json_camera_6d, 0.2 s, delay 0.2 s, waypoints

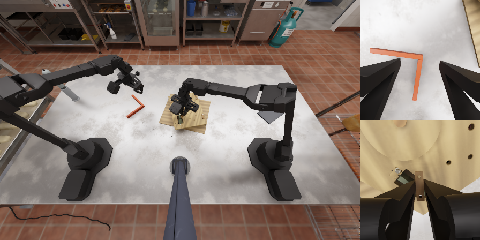R 18 -31 692, -8 63 77, 84 45 -28, 8. L -240 -168 686, 11 38 92, 77 56 -32, 46. Head 0 60. Camera 1412, 0 -50 -87
{"right": {"position": [0.018, -0.031, 0.692], "rotation": [0.530, -0.625, 0.573, 0.844, 0.455, -0.285], "gripper": 0.008}, "left": {"position": [-0.240, -0.168, 0.686], "rotation": [0.633, -0.739, 0.230, 0.766, 0.556, -0.321], "gripper": 0.046}, "head": [0.001, 1.046]}

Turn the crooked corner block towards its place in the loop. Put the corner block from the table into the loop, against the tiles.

{"right": {"position": [0.005, -0.027, 0.684], "rotation": [0.329, -0.788, 0.521, 0.943, 0.301, -0.140], "gripper": 0.000}, "left": {"position": [-0.239, -0.168, 0.686], "rotation": [0.635, -0.738, 0.227, 0.764, 0.558, -0.323], "gripper": 0.046}, "head": [-0.003, 1.047]}
